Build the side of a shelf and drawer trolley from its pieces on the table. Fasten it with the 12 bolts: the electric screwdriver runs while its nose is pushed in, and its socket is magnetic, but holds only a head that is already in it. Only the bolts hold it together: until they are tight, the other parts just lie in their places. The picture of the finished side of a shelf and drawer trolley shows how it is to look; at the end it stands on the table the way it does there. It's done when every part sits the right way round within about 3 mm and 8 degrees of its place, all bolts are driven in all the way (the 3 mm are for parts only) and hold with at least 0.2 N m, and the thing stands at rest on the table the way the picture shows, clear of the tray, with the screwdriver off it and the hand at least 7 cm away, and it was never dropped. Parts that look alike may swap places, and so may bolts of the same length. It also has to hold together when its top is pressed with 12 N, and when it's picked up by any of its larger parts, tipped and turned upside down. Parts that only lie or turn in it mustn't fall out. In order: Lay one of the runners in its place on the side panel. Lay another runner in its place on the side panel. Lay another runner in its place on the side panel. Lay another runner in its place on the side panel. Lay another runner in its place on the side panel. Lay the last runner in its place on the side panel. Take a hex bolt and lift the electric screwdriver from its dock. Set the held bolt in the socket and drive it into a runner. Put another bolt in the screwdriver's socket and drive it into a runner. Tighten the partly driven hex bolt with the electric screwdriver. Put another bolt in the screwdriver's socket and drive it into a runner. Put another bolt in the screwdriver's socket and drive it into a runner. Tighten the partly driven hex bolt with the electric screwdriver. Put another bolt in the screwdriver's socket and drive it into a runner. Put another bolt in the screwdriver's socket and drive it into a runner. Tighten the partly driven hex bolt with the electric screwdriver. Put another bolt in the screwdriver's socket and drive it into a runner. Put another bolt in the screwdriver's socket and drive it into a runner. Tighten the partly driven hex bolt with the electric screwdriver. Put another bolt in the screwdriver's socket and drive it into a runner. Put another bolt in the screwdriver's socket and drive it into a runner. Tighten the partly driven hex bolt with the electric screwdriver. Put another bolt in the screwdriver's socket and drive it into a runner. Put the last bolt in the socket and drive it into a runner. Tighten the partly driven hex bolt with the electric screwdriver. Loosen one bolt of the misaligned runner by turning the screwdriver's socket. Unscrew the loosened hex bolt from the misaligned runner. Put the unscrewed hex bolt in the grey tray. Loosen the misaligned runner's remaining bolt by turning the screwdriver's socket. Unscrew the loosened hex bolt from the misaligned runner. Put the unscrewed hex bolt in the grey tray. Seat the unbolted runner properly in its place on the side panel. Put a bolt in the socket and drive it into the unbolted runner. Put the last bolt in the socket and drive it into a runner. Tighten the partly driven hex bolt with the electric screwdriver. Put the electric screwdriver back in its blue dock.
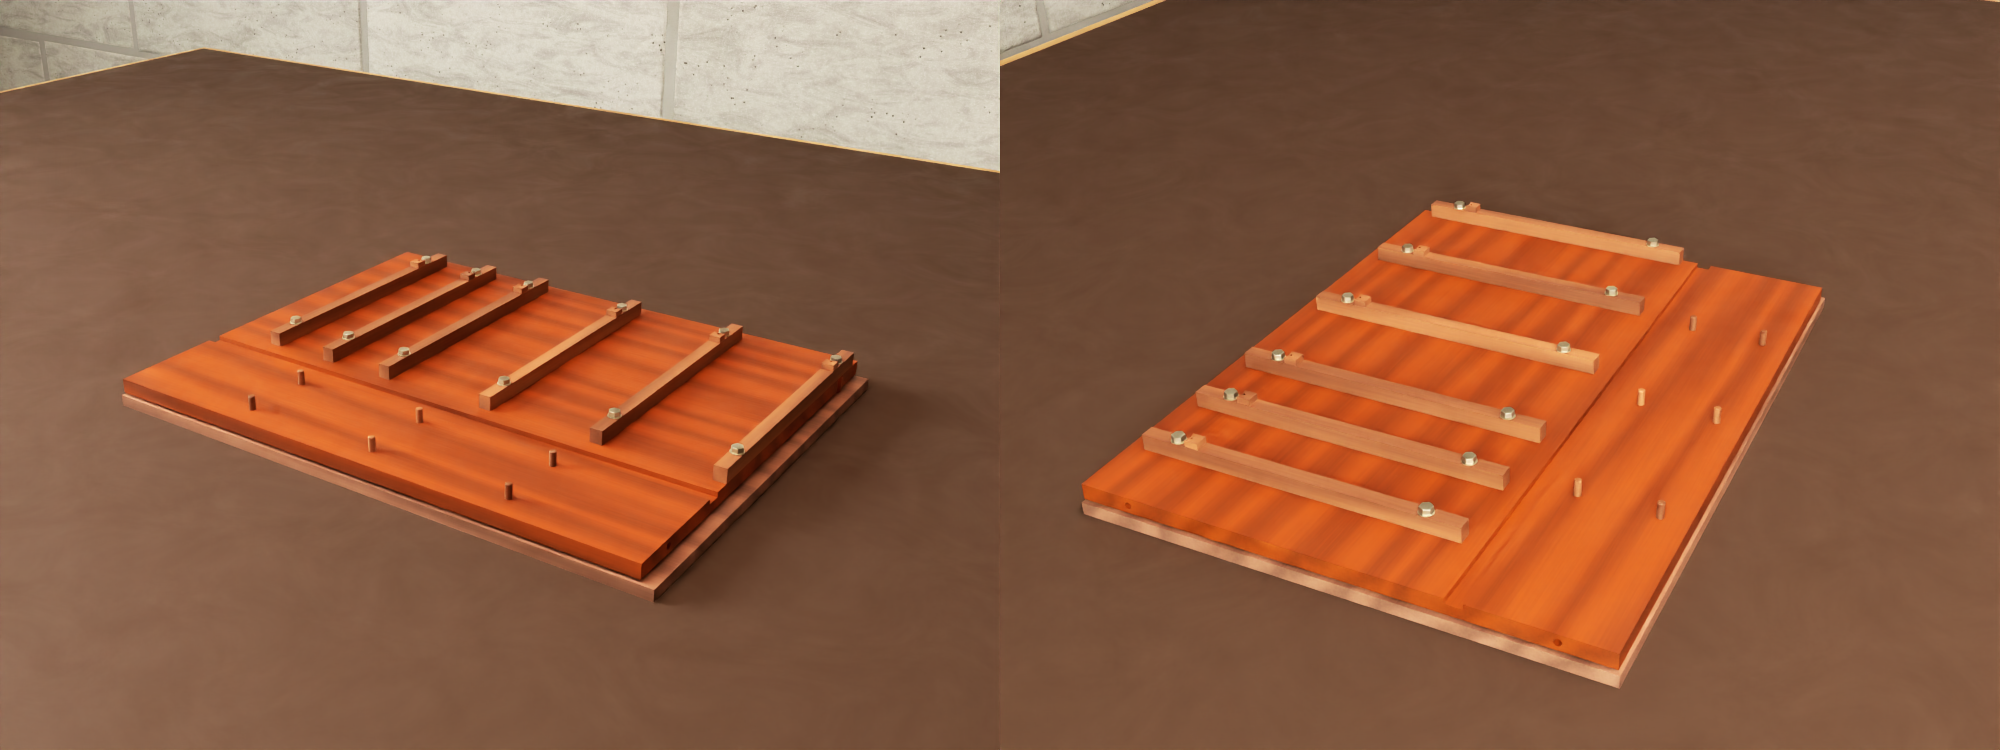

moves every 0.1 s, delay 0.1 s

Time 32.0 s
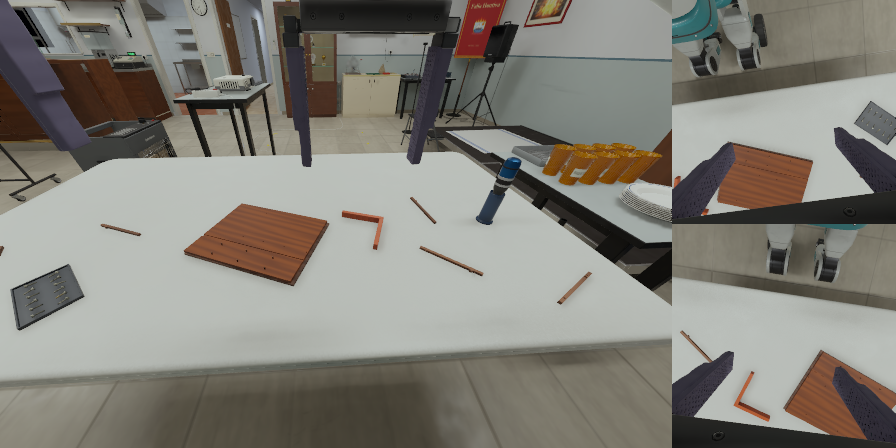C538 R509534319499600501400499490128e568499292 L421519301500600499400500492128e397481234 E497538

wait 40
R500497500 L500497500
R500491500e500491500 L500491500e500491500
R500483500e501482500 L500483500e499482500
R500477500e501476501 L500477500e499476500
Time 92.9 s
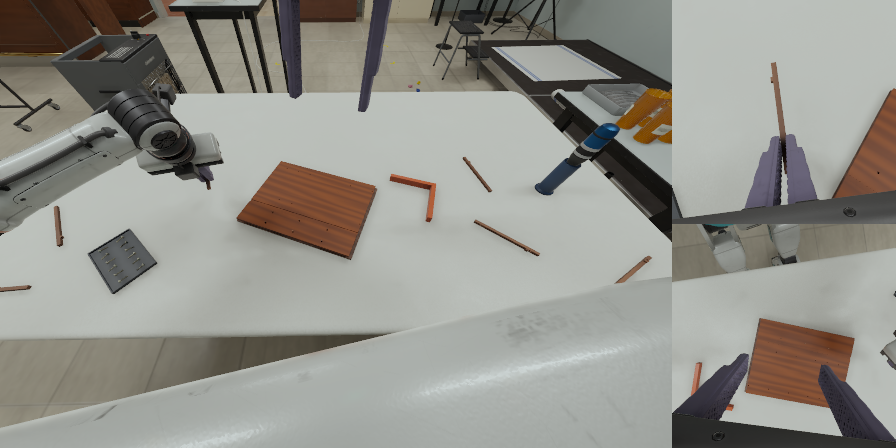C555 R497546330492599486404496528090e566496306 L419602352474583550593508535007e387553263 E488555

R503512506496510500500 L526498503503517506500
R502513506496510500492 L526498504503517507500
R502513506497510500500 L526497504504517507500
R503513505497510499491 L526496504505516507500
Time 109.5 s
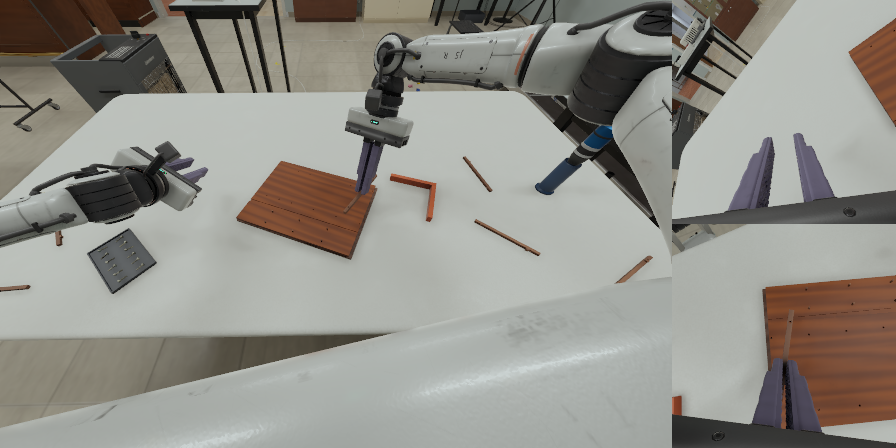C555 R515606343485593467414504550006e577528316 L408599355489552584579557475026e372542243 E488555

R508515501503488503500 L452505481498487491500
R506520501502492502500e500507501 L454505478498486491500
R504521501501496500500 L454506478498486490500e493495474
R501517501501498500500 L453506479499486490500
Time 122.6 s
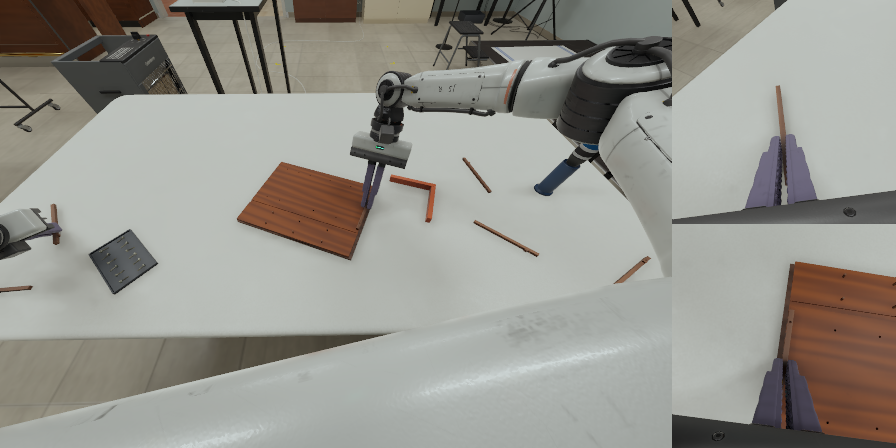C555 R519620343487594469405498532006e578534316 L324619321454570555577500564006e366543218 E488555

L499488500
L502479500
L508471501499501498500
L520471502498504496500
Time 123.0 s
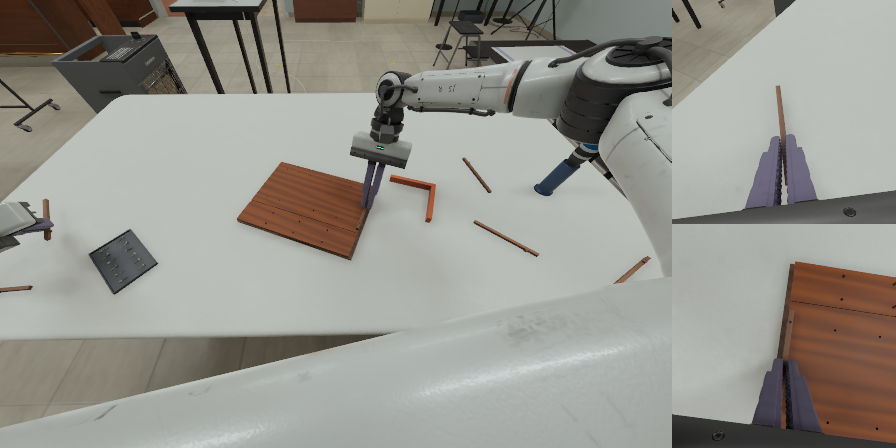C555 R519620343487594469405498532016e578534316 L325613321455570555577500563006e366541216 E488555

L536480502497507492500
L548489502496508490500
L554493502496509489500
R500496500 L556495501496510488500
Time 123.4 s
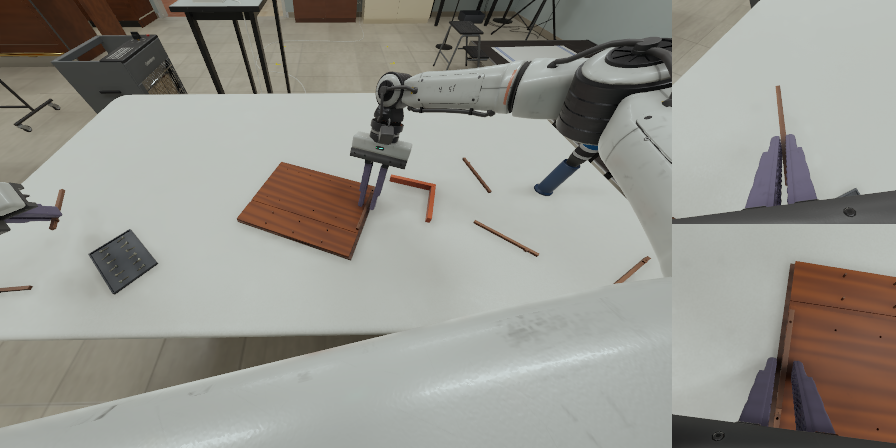C555 R519620343487594469405498532021e578534316 L342604322469577556583493555006e366539213 E488555

R500489500 L556495501496510488500
R497481500 L556495502496510488500
R492473500501501502500 L556494502496510488500
R481471498502502505500 L555494501497510488500
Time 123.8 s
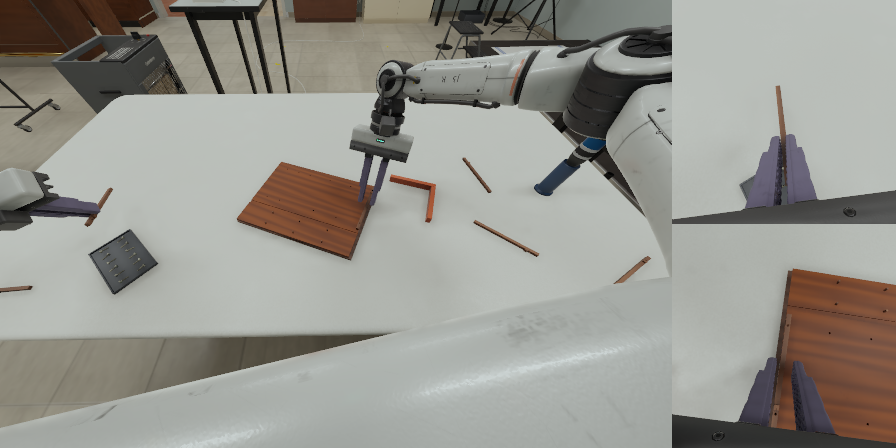C555 R518614343486594469406497533021e578532316 L366601323492584554588480543006e366538213 E488555

R466476496503504510500 L556494500497511489500e500496509
R457482494504505513500 L555495499497510489500
R459486494504505513500 L555494499497510488500
R462488494504505512504 L556493499497510488500
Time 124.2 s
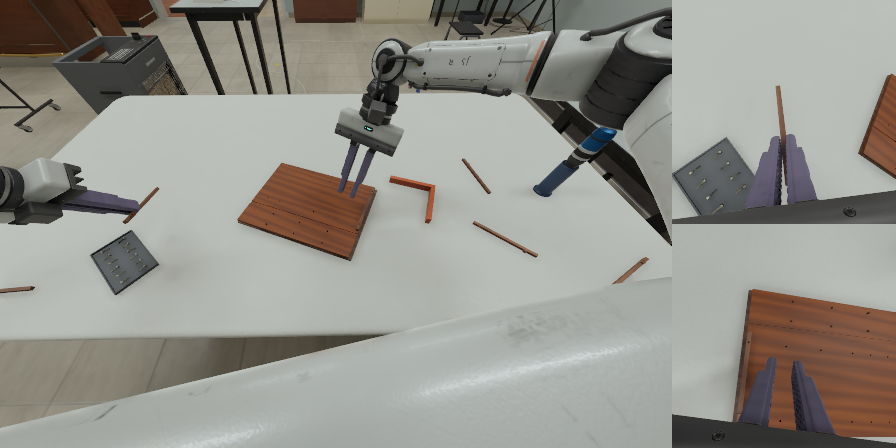C555 R503605341470592475409481538021e580529315 L390599323515585550589466531006e366538217 E488555

R463488495503505512500 L555492500497510488500e502498516
R464487495503504512500 L554493501497510488500
R464486495504504512500 L553493502498510488500
R464487494504505511503 L552492502498510488500e504501521
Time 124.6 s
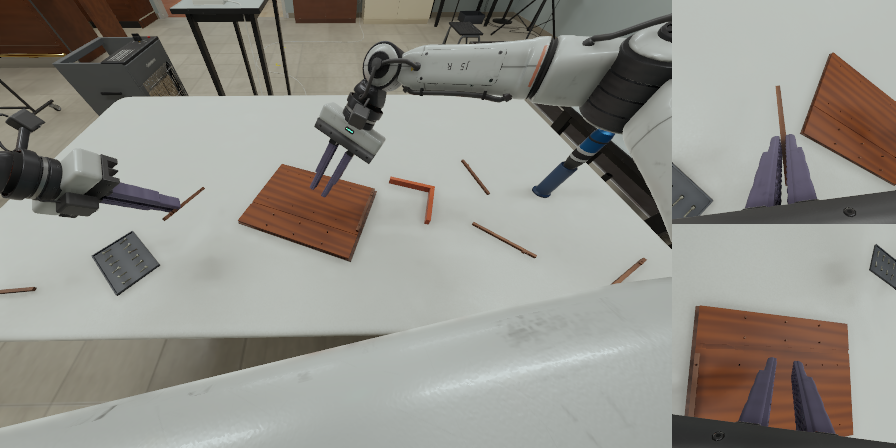C555 R486601338453586482417463542021e582530315 L414597324537582543585452519006e367539224 E488555

R464485494504505512500 L553492501498510488500
R464486494504504512500 L551491500498509489500
R466488494503504511500 L547492498498508489500
R468492495503504509500e492499501 L539493498499507491500e505503516
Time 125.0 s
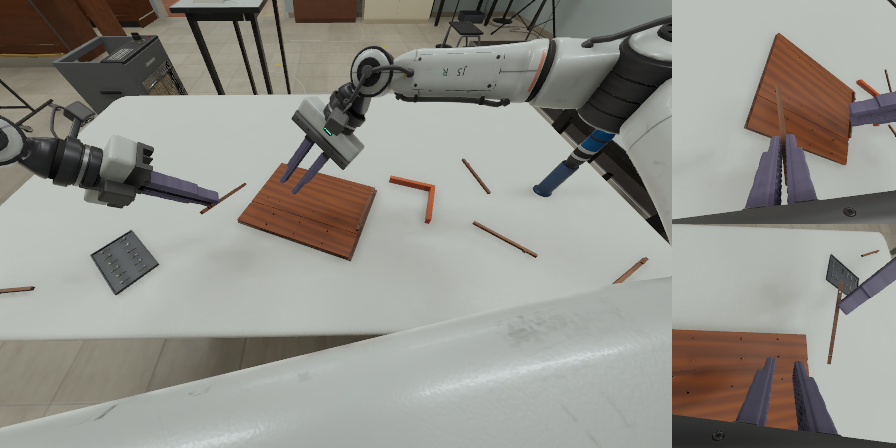C555 R470594335438578491428447545024e581530315 L437592325557575534578438508006e369540234 E488555

R471496496502503508500 L527495499499505493500
R475499497501502506500 L516496500500503496500
R480502498501502504500 L507499500500502498500
R485507499501501502500
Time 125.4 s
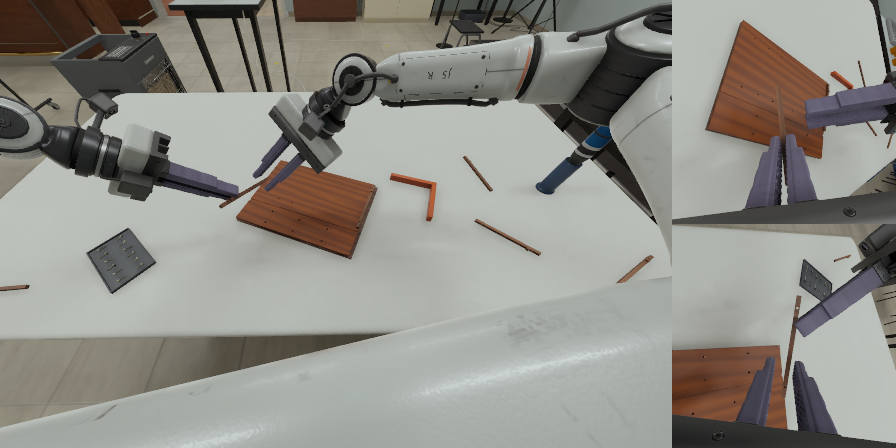C555 R457590333430571495436439547024e577528316 L447587325565570529573431504006e371538240 E488555

R488508500
R492506500500500501500
R497503500
hold
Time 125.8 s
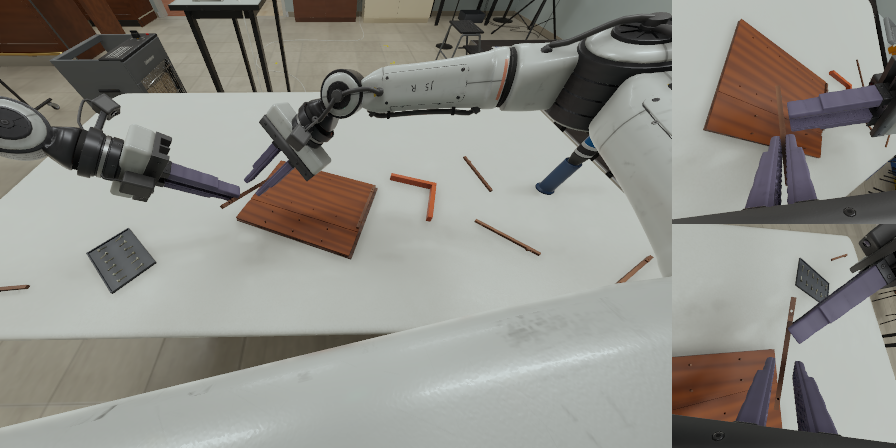C555 R453593333428570496437438547024e572530317 L447588325566570529572431504006e371539240 E488555

hold
R500500500
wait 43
R499501500
R497504500500501501500
R496505500
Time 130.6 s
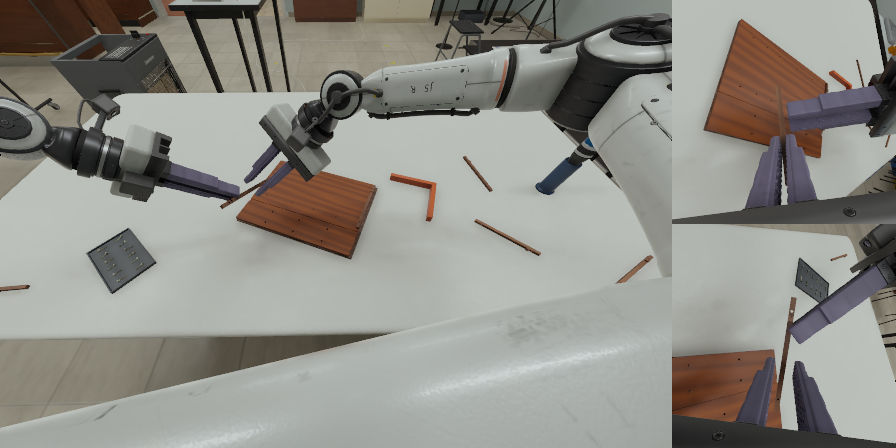C555 R453593333428570496437438547024e572531317 L447588325565570529572431504006e371539240 E488555

R496505499
R496503499
R498502500
hold
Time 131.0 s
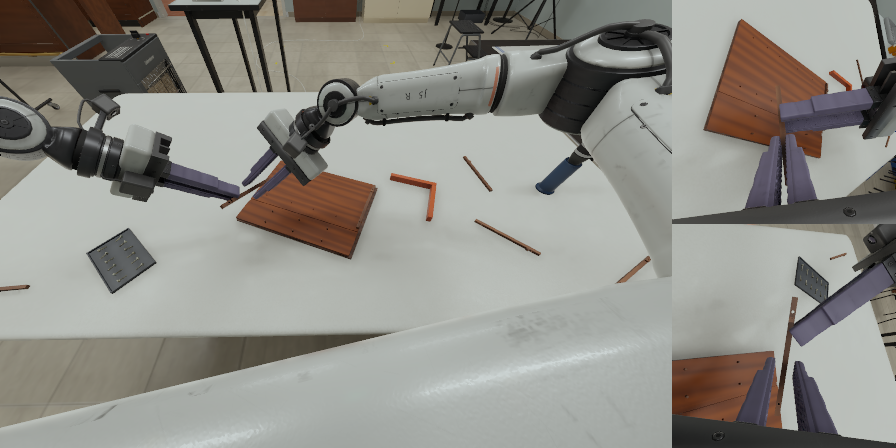C555 R451595332428569497438437547024e571532317 L447588325565570529572431504006e371539240 E488555

hold
R500499500500500500477
hold
hold
hold
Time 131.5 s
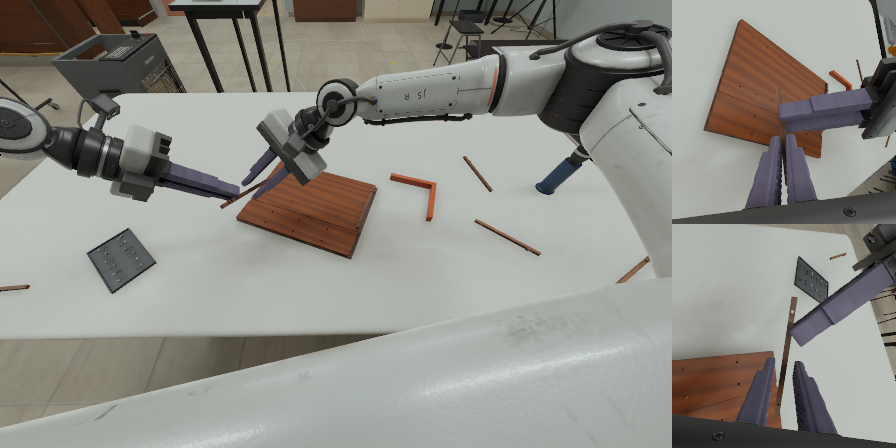C555 R451595332428569497438437547024e571532317 L447588325565570529572431504006e371539240 E488555

hold
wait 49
L500500500500500500519
hold
hold
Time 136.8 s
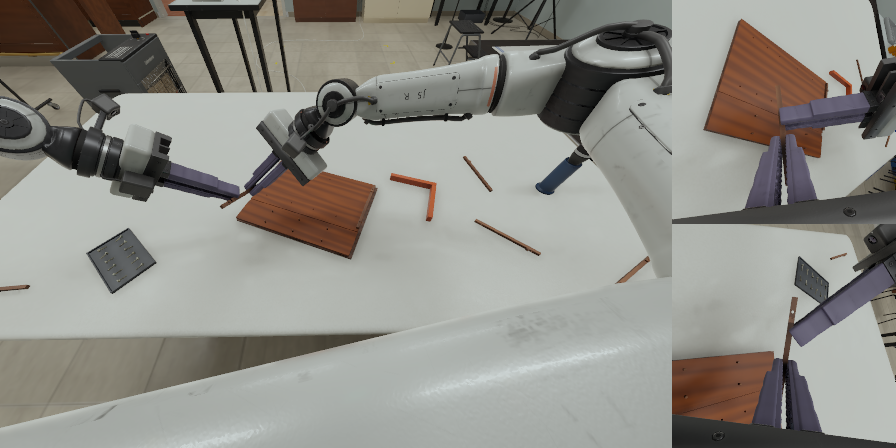C555 R451595332428569497438437547006e571532317 L447588325566570529572431504006e371539240 E488555

hold
hold
hold
L498498500
L493492497
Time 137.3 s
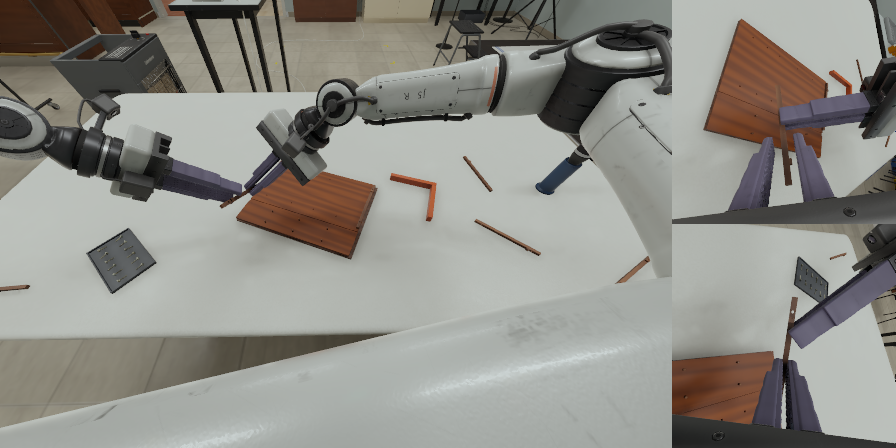C555 R451595332428569497438437547006e571532317 L447588325566570529572431504025e371539240 E488555

L485488494499498501500
L474490491496496501500
R501501500500501500500 L464495488492494502500e494493482
R502501501498503499500 L459503487489491503500
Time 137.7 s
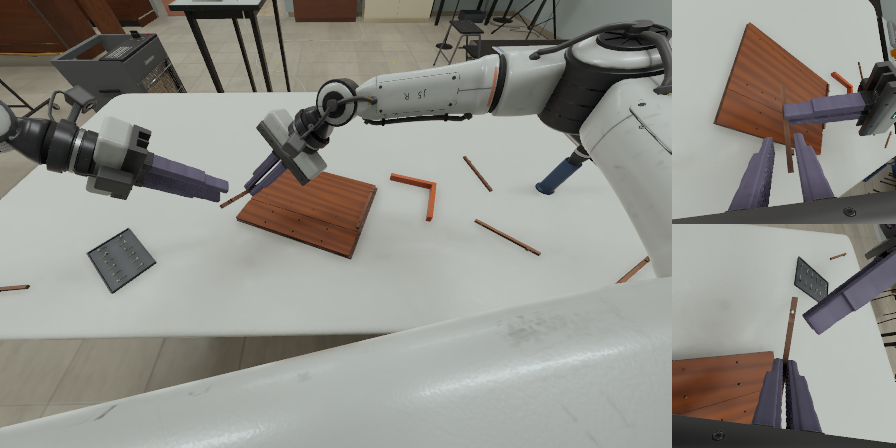C555 R451595332428569497438437547006e571532317 L440584322564571529573432508025e369537235 E488555

R503501502495505498500 L457509487487488504500
R504502504492508497500 L456513487487487504500
R506503504490510496500 L456513487487487504500
R507504503489512495500 L457512487487487504500
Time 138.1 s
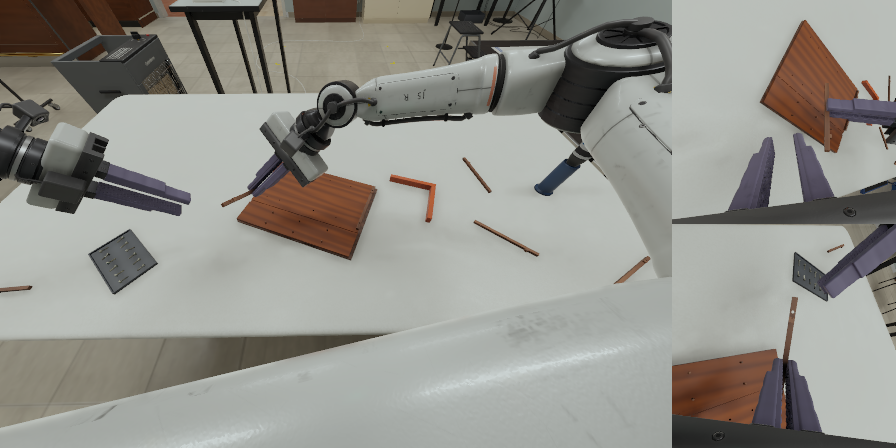C555 R452597333429571497441443557006e570531317 L422588316556579525572439532025e367537228 E488555

R507503503489513495500 L456511488488487505500e498495491
R507503503489513495500 L455511487489486506500
R507504503489513495500 L455511487489486506500
R508505504489513495500 L456511487489486505500
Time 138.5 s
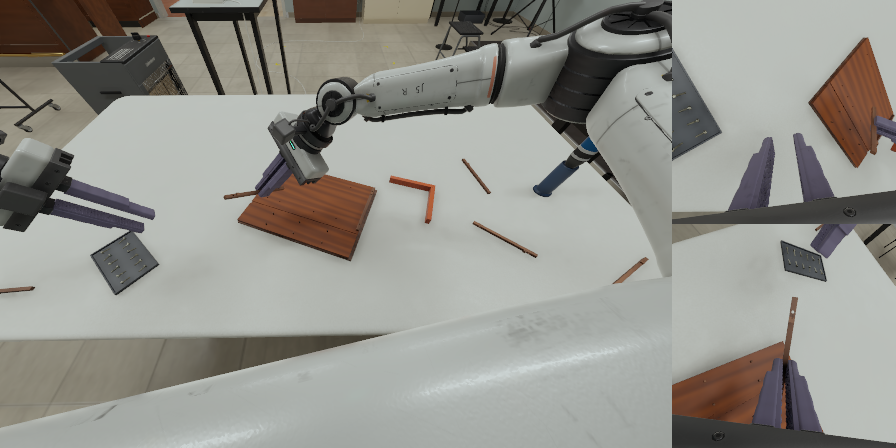C555 R455599335435576498450458576006e569528317 L403594311546586521566451557025e367537223 E488555

R507503505489514495500 L456510487490486505500
R507503504489514495500 L456510487491485506500
R507503503490514495500 L456511487491485506500
R507503503490514495500 L457511487491485506500
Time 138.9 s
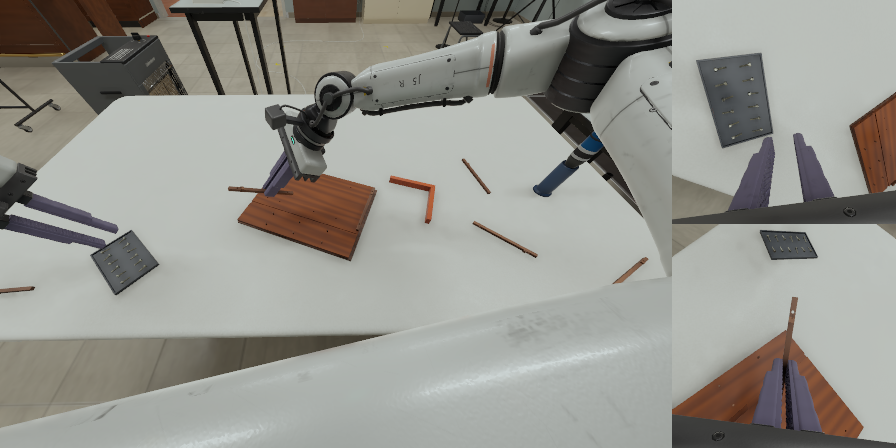C555 R458601337441580498465476591006e567524317 L383598305535592516554466577025e366537220 E488555

R508504504491515495500 L457510487492485507500
R508504504491515495500 L455510487492484507500
R507503503491514495500 L455511487493484507500
R507503504491515495500 L456512488493484507500e500498504
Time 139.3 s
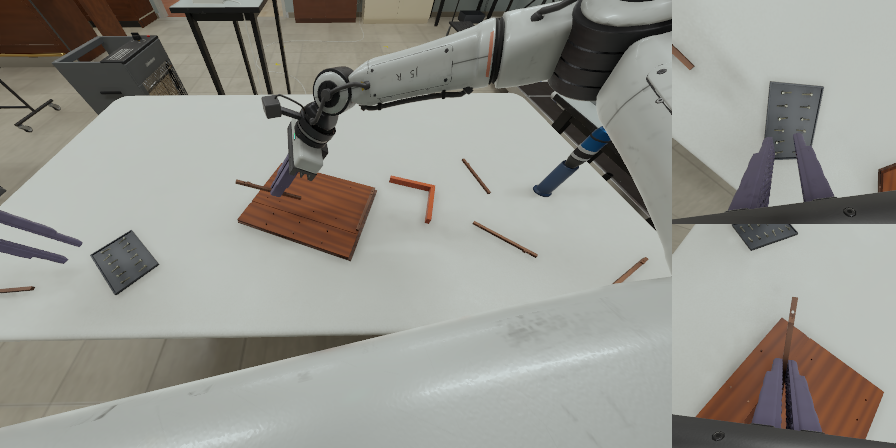C555 R460602339447585499485492599006e565521316 L364603299524597510535481592025e366538219 E488555

R508504504491515495500 L455512488493484507500
R507504504492515495500 L455510487495484508500
R507504504492515495500 L456510485495484508500
R507503503492516495500e490492495 L456509486495484508500
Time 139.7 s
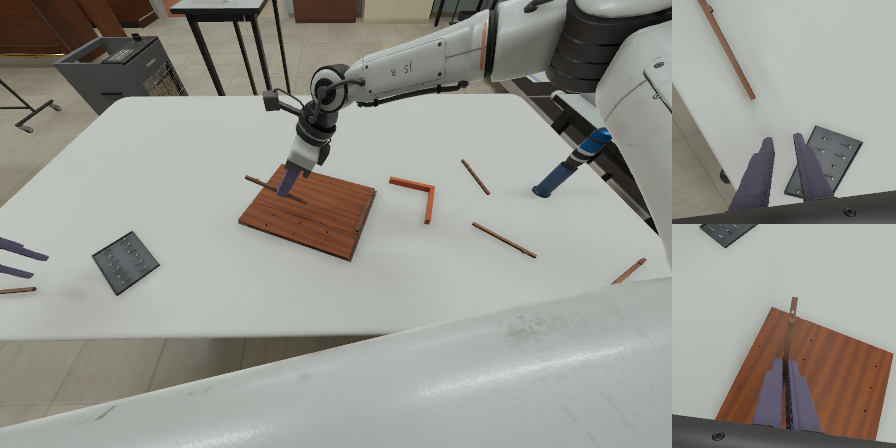C555 R463605342453588499509506599006e562519316 L344609293512599505513493599025e366538221 E488555

R507504503493516494500 L459511489496486507500e502500511
R507503504493516495500e491494497 L467516492497489506500
R507502505493516495500 L478519496499492505500e502501509
R509505504493516495500e493498498 L489521497499496503500
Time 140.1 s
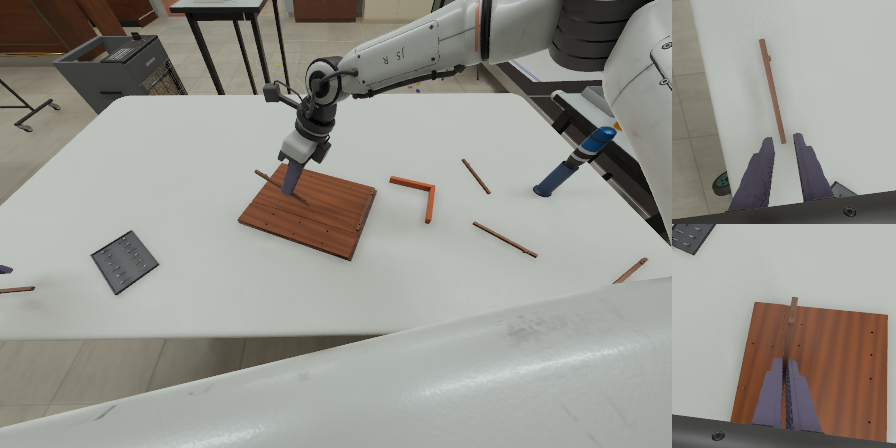C555 R466605344460592499534516593006e558513314 L327613288502600500492500600025e367539226 E488555

R508502503494516495500 L497515500e501501503
R508505502494516495500e497504500 L500509499
R506502505495516495500 Le500498500
R508505504495517495500e497505500
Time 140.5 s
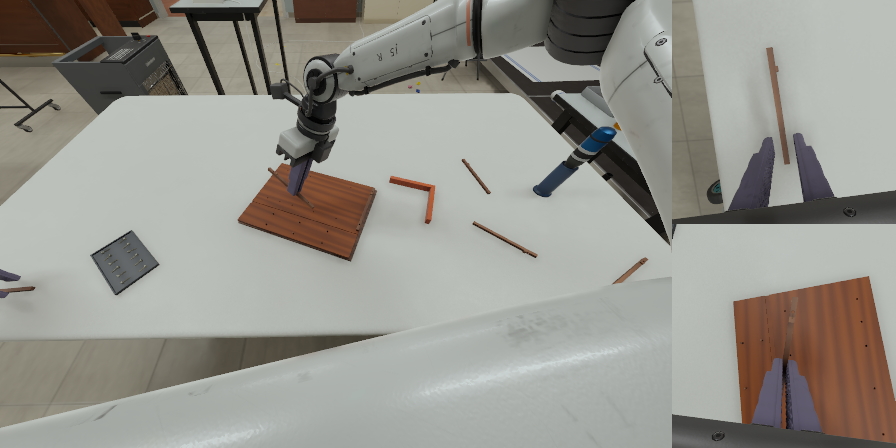C555 R470606346467594499557521580006e555512314 L324620287500600500488500599025e367541227 E488555

R507501504495517495500e499506500 Le500497501
R508504503495517495500
R507502505496517495500e496502500
R508503504496517495500
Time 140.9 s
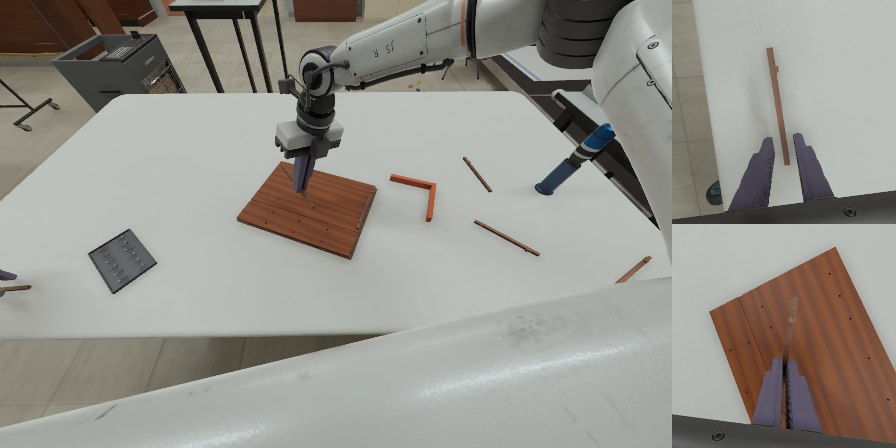C555 R473607349474597499577521560006e554513314 L324618287499600500488500599025e367539227 E488555

R508503504496517495500
R507502504497517495500e496502501
R507503503497517495500
R508504504497517496500e497504501
